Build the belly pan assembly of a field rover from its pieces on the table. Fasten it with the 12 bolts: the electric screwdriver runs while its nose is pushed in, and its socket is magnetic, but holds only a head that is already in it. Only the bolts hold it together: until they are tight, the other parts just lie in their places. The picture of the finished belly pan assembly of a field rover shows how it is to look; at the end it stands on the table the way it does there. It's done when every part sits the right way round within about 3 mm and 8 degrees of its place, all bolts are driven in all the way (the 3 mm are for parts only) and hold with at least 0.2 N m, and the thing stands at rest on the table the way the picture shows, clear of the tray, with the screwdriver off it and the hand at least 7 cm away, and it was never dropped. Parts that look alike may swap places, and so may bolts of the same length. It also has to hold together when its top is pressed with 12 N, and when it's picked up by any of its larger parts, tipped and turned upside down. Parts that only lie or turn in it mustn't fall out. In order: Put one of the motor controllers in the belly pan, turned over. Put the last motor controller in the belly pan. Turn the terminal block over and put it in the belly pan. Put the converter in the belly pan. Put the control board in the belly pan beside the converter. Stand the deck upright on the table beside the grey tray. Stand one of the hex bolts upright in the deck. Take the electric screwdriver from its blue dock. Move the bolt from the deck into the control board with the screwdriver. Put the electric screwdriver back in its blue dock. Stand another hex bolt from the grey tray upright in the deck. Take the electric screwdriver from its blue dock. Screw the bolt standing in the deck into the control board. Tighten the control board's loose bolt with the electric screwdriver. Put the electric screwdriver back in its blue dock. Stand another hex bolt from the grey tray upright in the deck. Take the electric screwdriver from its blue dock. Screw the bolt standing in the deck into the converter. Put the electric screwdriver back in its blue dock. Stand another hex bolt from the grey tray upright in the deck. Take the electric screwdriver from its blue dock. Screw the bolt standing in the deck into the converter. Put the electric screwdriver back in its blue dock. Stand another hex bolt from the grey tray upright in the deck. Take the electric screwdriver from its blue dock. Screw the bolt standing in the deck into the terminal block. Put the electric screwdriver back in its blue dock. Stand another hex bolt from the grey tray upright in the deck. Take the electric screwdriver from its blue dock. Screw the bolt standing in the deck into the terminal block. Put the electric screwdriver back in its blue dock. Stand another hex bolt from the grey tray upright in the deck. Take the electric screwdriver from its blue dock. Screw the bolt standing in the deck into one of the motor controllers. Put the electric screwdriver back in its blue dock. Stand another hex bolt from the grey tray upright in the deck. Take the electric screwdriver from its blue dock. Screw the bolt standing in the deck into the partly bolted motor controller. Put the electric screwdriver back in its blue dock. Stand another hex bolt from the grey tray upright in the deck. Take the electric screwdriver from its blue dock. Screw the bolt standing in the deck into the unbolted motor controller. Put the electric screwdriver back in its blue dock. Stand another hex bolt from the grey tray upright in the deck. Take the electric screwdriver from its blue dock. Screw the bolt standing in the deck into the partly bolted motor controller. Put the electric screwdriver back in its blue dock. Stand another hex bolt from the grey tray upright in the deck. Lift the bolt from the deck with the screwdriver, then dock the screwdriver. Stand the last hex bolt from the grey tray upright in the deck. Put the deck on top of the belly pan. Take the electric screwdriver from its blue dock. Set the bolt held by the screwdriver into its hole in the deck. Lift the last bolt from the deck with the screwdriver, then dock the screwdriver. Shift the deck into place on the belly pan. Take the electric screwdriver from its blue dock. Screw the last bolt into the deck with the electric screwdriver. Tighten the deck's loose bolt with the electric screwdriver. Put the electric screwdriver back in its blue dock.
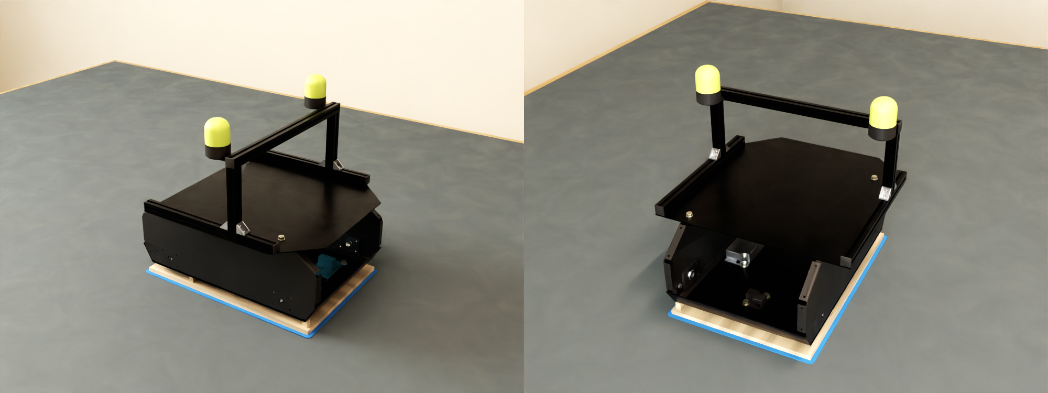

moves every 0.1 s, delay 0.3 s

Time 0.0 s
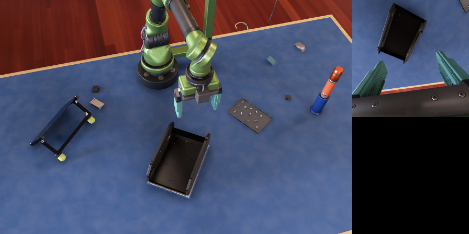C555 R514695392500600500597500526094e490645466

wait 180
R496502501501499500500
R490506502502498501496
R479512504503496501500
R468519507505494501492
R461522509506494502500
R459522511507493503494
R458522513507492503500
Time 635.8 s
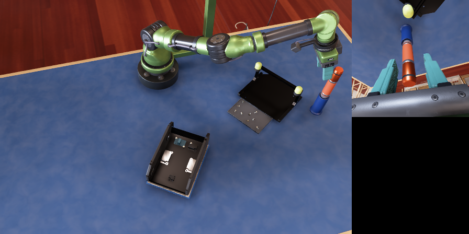C555 R624718449531595505486500599047e534687445

R465525502497457504500
R464525502496457504496
R465525501495457503500e484502489
R466524500495457502500
R466524500495458501500e483502490
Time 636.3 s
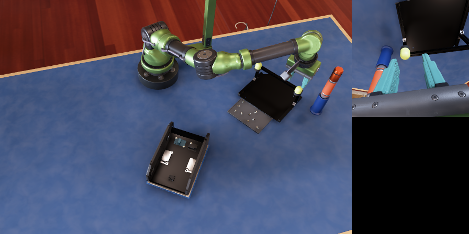C555 R605733450513598518418500557041e523692433

R467524501495458501496
R467525500495457500500e481501490
R467525499495457499500
R468525499496457498500e476503490
R469524499496458497496
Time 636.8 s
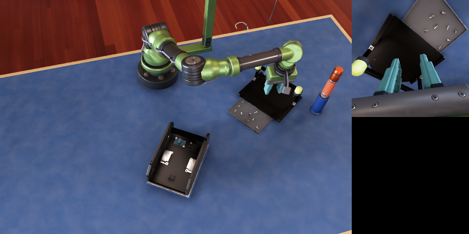C555 R586746450497599511402500479037e513692427

R470523499497460497500e474504491
R472521499498463497500
R479516500499472497500
R486510501499481498500
R493505501500491499500e493504498
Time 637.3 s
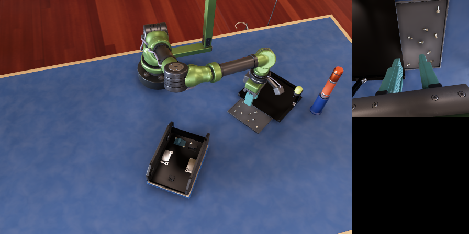C555 R569760450498600501446500416033e500694422

R498501500500498500503
R500500500
hold
R500500500500500500496
hold
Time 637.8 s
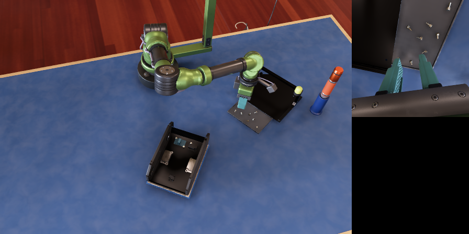C555 R564764450500600500468500405033e493695420

hold
R500500500500500500506
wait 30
R500500500500500500492
hold
hold
hold
hold
R500500500500500500492
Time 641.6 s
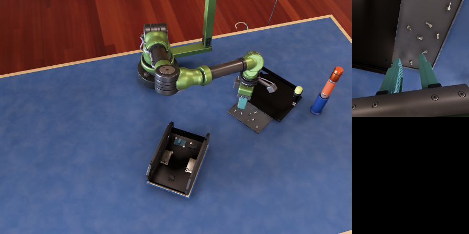C555 R564764450500600500468500405032e493695420

hold
R500500500500500500497
hold
R500503500500499500500
R501505500500498500500
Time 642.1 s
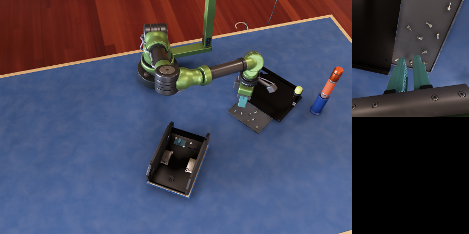C555 R564764450500600500468500405016e493695420

R501508501500498500500
R501510501500498500500
R500510500
R500508500
R500505500
